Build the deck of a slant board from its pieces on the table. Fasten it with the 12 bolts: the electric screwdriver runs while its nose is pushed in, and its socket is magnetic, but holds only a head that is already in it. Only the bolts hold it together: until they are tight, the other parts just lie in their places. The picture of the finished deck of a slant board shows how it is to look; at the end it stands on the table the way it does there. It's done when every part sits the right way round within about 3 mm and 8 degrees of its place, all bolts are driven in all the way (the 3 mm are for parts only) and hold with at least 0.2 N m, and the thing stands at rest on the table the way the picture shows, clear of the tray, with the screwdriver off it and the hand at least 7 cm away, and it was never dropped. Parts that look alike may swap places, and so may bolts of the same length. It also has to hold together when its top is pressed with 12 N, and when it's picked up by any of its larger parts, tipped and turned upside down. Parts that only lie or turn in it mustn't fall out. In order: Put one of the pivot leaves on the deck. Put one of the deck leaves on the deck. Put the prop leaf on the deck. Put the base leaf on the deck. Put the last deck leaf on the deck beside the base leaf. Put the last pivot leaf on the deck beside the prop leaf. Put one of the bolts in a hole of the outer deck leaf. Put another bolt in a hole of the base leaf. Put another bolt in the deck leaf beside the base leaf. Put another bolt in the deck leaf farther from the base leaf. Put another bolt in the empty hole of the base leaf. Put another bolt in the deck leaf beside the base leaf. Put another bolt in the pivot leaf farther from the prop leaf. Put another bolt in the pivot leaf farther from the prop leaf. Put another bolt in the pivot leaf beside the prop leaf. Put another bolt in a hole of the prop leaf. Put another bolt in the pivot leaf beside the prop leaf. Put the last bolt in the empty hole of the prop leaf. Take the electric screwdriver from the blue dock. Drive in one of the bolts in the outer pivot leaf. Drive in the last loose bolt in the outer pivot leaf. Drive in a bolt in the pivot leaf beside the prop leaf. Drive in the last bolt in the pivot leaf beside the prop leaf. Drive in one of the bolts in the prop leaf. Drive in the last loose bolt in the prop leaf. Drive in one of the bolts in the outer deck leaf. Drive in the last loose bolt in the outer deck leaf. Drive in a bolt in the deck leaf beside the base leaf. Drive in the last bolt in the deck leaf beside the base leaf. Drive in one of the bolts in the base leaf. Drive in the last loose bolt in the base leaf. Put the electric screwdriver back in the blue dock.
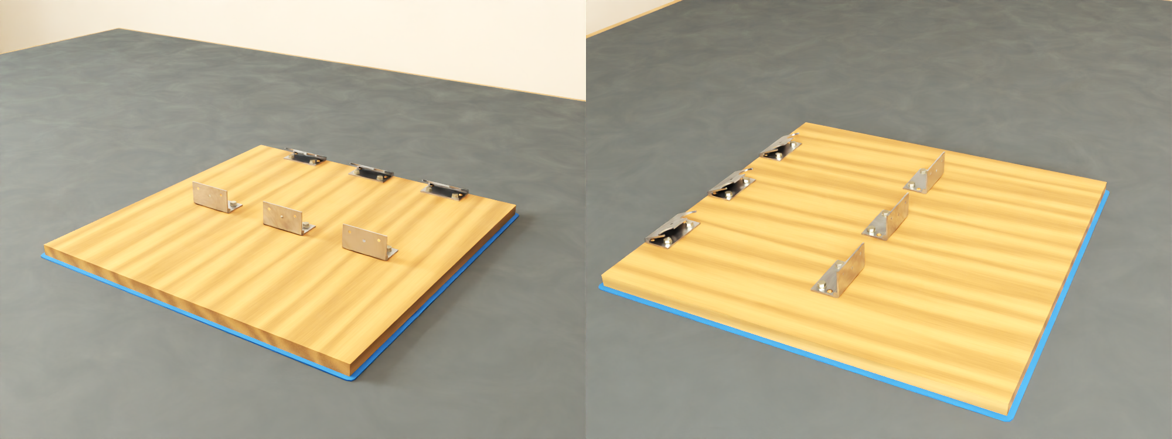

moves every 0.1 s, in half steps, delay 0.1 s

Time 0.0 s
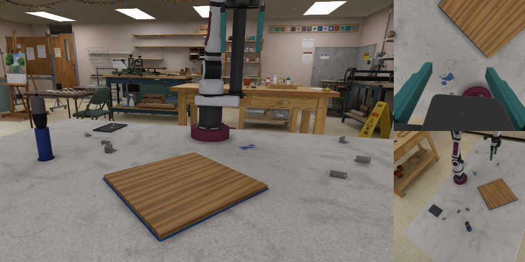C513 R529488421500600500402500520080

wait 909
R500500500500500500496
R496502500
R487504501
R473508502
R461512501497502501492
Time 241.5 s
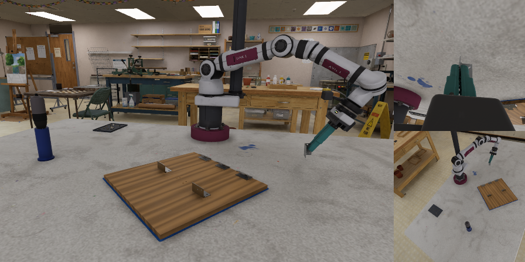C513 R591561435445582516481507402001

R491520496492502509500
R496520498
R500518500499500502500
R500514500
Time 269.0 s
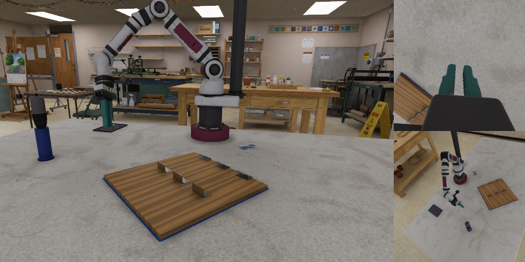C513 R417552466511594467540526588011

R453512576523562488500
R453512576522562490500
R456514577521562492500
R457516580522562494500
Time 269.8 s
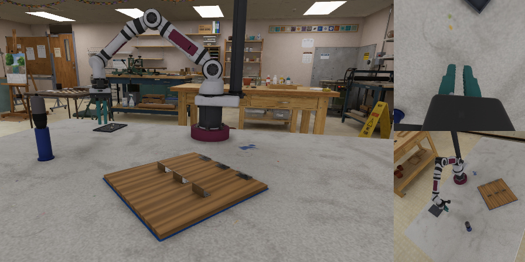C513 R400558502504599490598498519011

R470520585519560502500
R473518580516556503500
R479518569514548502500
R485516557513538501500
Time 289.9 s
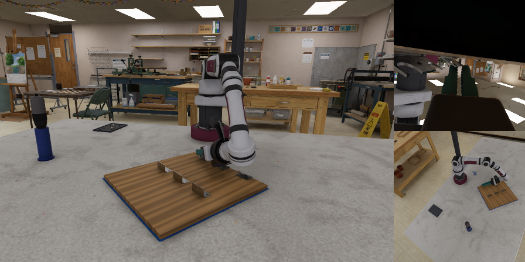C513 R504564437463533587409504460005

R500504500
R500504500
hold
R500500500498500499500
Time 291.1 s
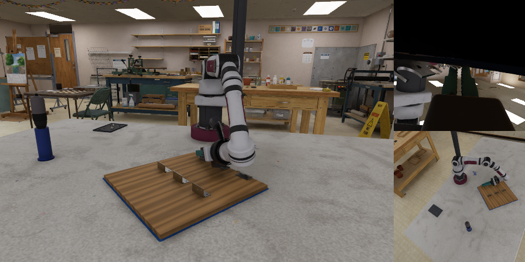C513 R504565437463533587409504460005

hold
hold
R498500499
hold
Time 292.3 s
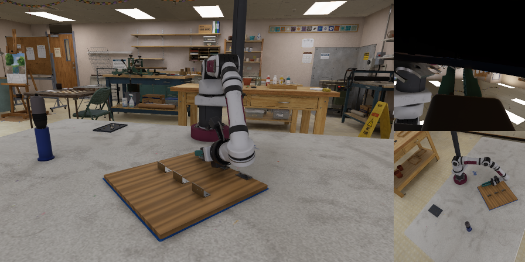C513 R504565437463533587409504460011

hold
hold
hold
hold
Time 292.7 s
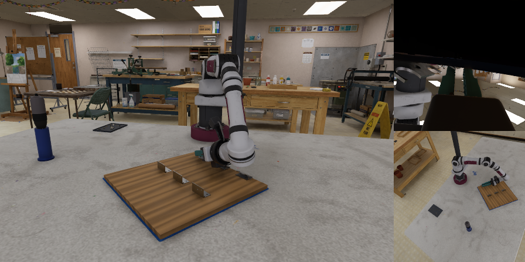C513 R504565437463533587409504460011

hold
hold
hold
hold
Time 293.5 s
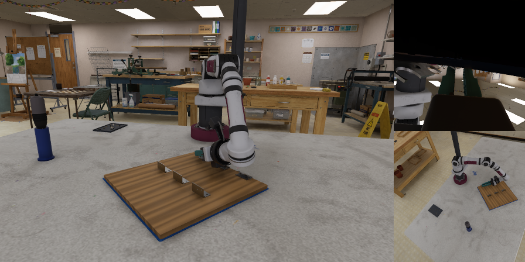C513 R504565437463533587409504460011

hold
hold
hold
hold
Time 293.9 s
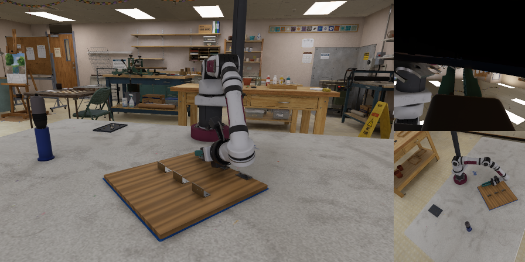C513 R504565437463533587409504460011

hold
hold
hold
hold
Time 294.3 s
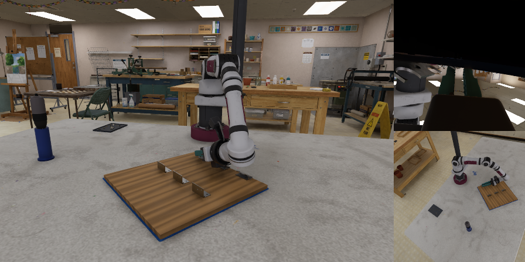C513 R504565437463533587409504460011

hold
hold
hold
hold
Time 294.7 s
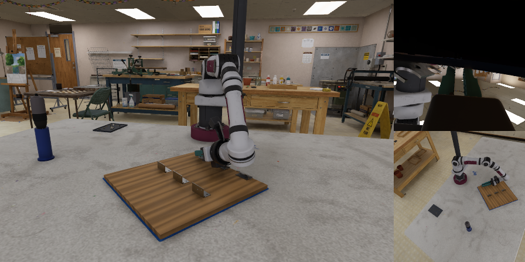C513 R504565437463533587409504460011

hold
hold
hold
hold
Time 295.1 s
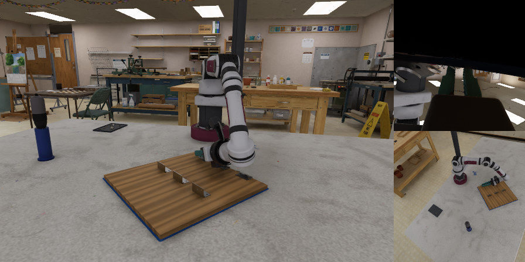C513 R504565437463533587409504460011

hold
hold
hold
hold
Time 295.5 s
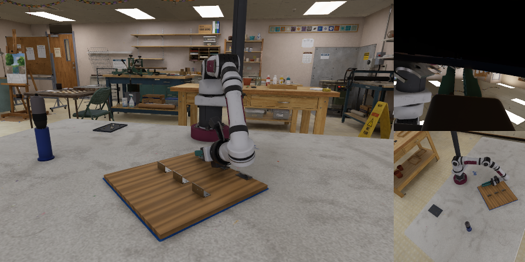C513 R504565437463533587409504460011

hold
hold
hold
hold
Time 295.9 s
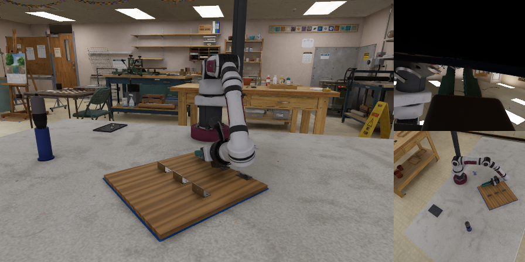C513 R504565437463533587409504460011

hold
hold
hold
hold
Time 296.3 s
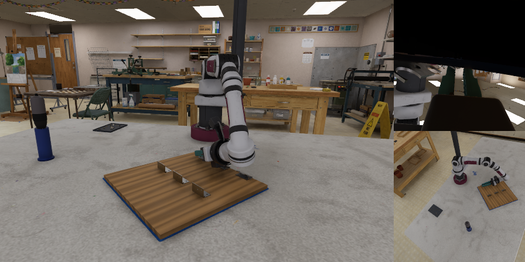C513 R504565437463533587409504460011

hold
hold
hold
hold
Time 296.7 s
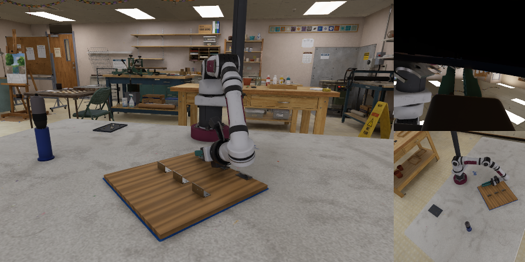C513 R504565437463533587409504460011

hold
R500496500
R500488500
R497478501500502500500
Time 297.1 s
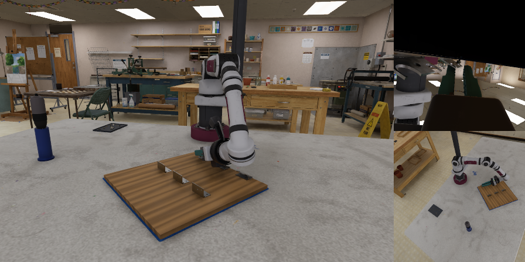C513 R504564437463533587409504460011

R496474500499504502500
R490476502498512506500
R482482506497520507500
R472486510495530511500
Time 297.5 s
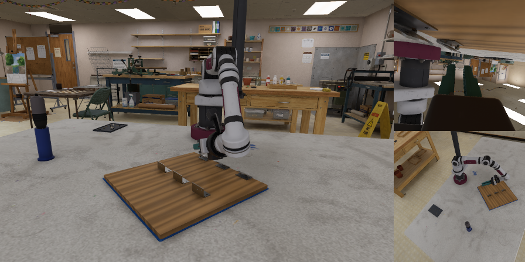C513 R501559438470534589405501468011

R462486512493538517500
R456484516491546520500
R450484520490554524500
R448484521491558527500
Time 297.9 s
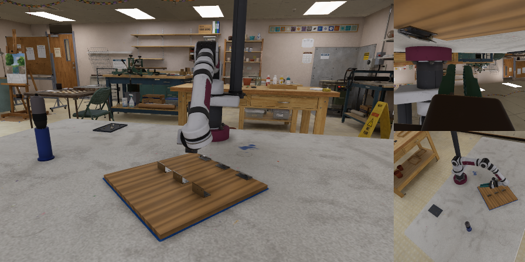C513 R492555441497538593401485503011

R445484522492558525500
R446486525494558525500
R448490526495558526500
R448492526495558526500
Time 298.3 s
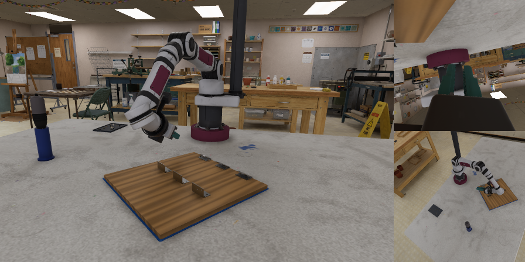C513 R480553446530545584418468547011

R447490528497558527500
R447492528499558528500
R449494528499558528500
R449494528501558529500
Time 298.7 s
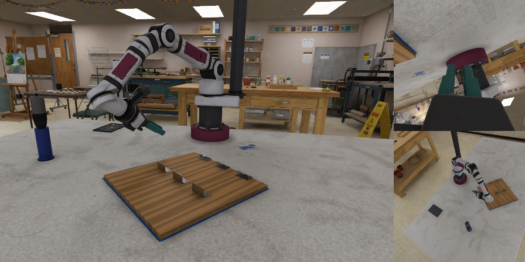C513 R469551452554555563454456577011

R446496529501558529500
R444498530504558528500
R444500530504558528500
R443502532506556527500
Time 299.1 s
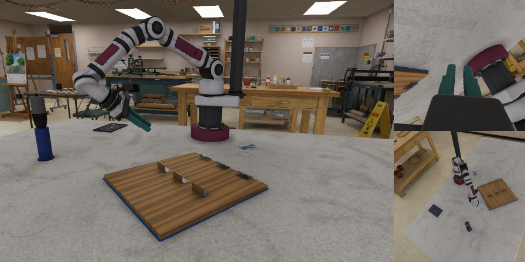C513 R456550459564567537503450586011

R441502536506556527500
R441504538508558527500
R439504541510558528500
R437506545511558526500
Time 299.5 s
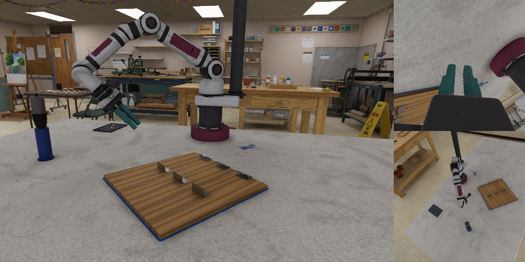C513 R443551467561578513549450571011

R437508547511558526500
R437510551513558525500
R435512555513558525500
R434514559515558526500
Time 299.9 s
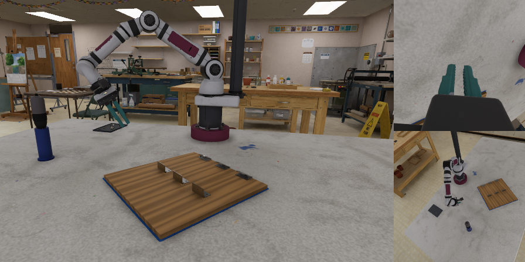C513 R429553479548588495583457536011

R435514561516558524500
R435514566518558523500
R435514570518558523500
R438516576519558521500
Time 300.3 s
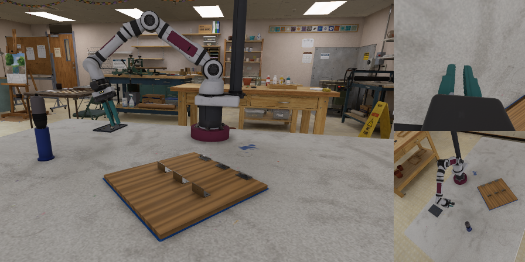C513 R415557494529595489595470490011

R440520581521558522500
R443522584522556520500
R448522587523554518500
R458520578520548515500
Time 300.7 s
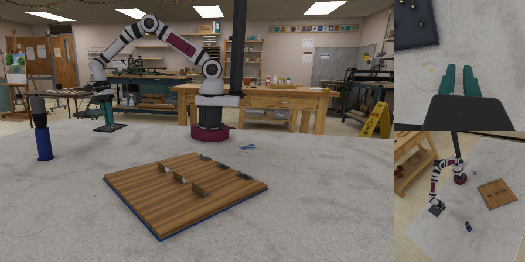C513 R403561512512599495584487447011

R467516567516538513500
R477516549513528510500
R483518534510520507500
R490518519507510503500
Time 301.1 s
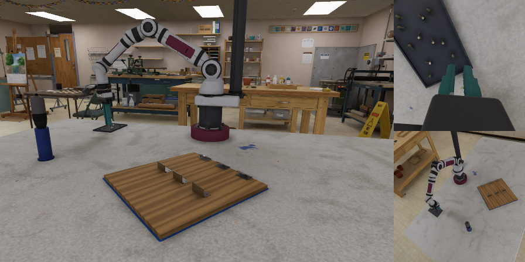C513 R397565524505600502569498427011

R496520509504504502500
R499516502
R500512500
R500508500
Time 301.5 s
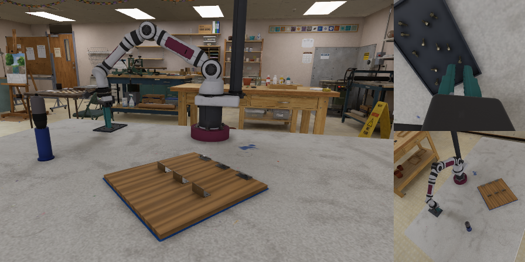C513 R397568525505600504567500426011

hold
hold
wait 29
R500502500499500502500
R501504498498500506500
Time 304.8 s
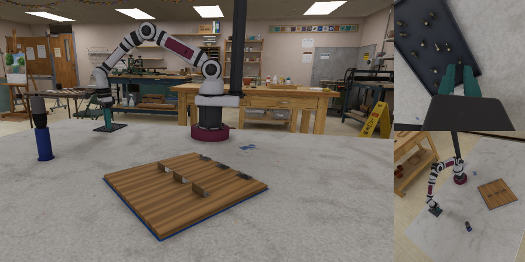C513 R397569525504600504568500426011

R501506498
R500506500
R499506502
R500506500
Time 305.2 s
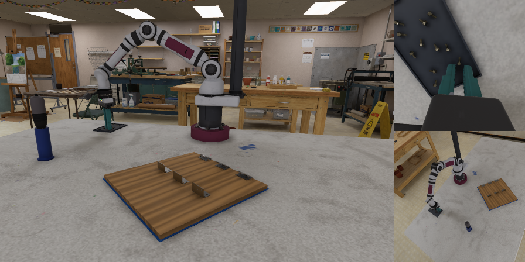C513 R397570525502600503568501426011

hold
hold
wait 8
R501500503501500498500
R501500503502500494500
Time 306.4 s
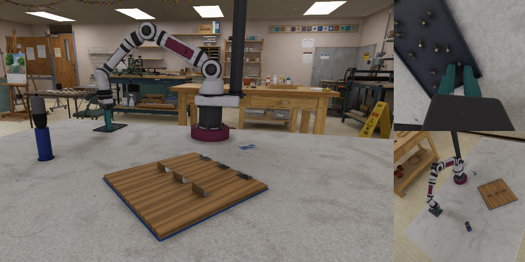C513 R397570525502600503567501426011

hold
hold
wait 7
R500500500500500500497
R500500500500500500508
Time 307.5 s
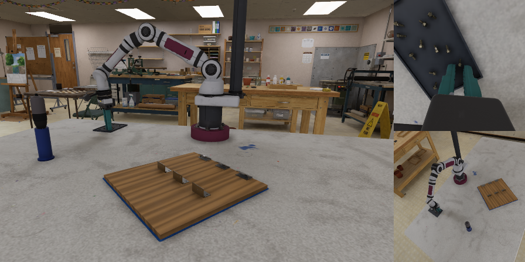C513 R397570525504600504567500426011

hold
R500500500500500500497
R500500500500500500497
hold
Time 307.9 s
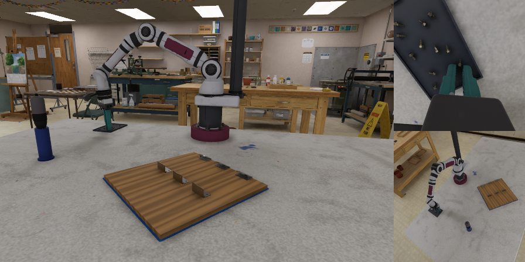C513 R397570525504600504567500426006

hold
hold
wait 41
R500498500
R500490500
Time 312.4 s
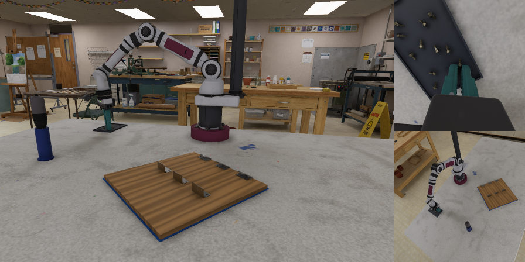C513 R397570525504600504567500426005

R501482498
R501478494500498500500
R502478486499496502500
R505482472497494503500
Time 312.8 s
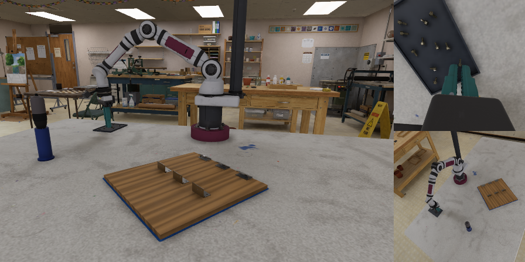C513 R397566524503600504569500427005

R510484456494490504500
R512484440492486508500
R519484424490484509500
R525484411487480510500
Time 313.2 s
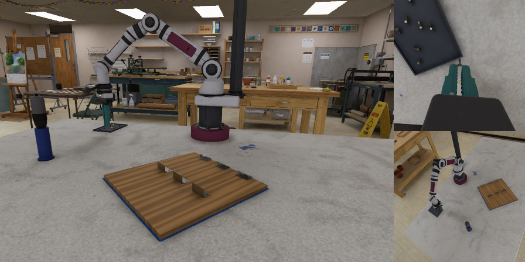C513 R400562511498600499575501434005

R530482404487476510500
R538482401485476509500
R542482401483476508500
R545482404481474509500
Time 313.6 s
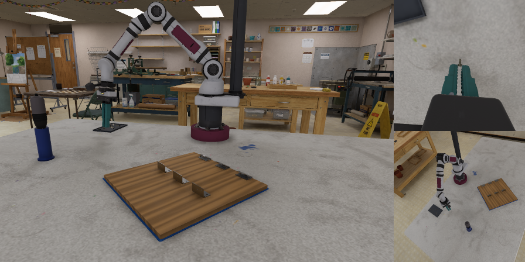C513 R407559489491599488586502449005

R549484406480474507500
R553484405480474507500
R557484407480472507500
R562486411478472506500
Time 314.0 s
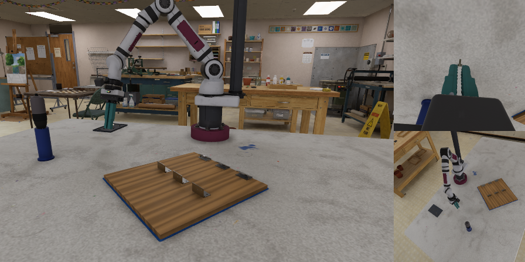C513 R419555469488596473594502467005

R567486413477472503500
R571488415478470501500
R572490418478470501500
R576492419476470501500
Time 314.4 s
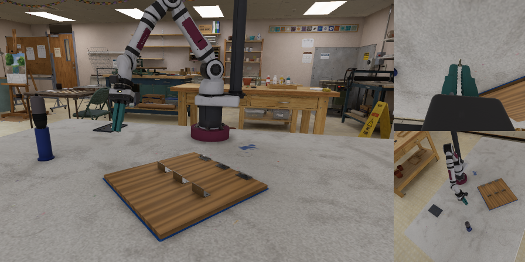C513 R434553450493590457599502487005

R579492421474468500500
R580494423475468498500
R582496424476468496500
R585496427474468495500
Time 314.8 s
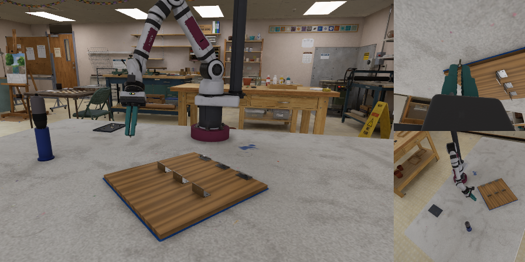C513 R451551433505581442599501510006

R588498431475470494500
R591500434475470492500
R593502440476468490500
R594504442478468491500
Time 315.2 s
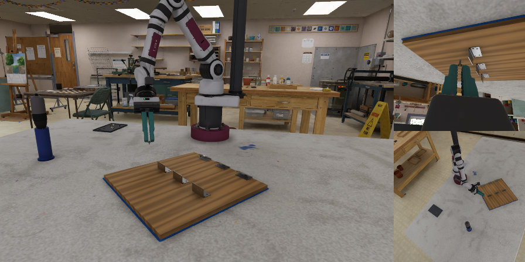C513 R471552419523570432595501532006

R595506445479470489500
R597506450479470487500
R599508455479470487500
R600510458479472487500
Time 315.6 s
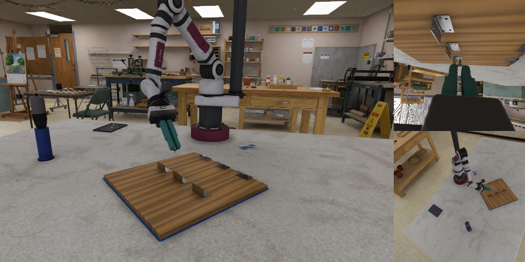C513 R492553407543558431585500553006

R603512463482472486500
R603512468483472484500
R603514472485474485500
R600516479487476486500
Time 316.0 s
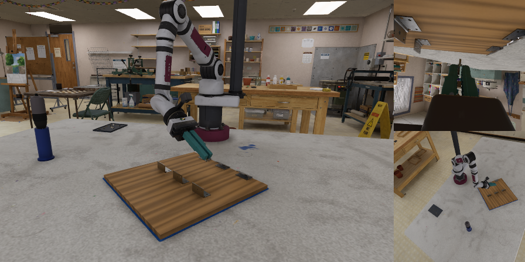C513 R515556400562545435573499569005

R591514486488478486500
R576510491490480487500
R559510495494484489500
R543514496495490491500
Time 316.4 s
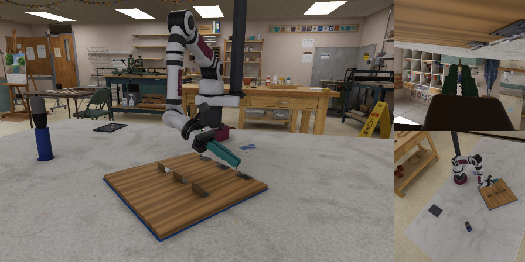C513 R532559397574535443562498579005

R527516498496494494500
R512516498
R504514502
R500512500
